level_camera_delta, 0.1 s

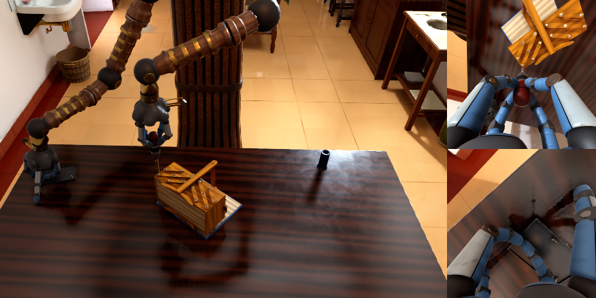R -778 1216 1168, -20 98 -3, 97 21 15, 0, tips 0 -10 163, 132 0 168, 0 10 163, -134 0 167. L -235 877 1044, -3 100 4, 87 4 -48, 28, tips 0 23 177, 22 0 177, 1 -24 178, -24 0 178. Base. Camera 1982, 1 66 75, 100 -2 0

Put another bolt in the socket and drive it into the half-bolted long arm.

R500500500500500500499t500502499i500500500m500497498r503500502 L500499500500500500485t502472481i464501476m499542470r539500472 B500500500
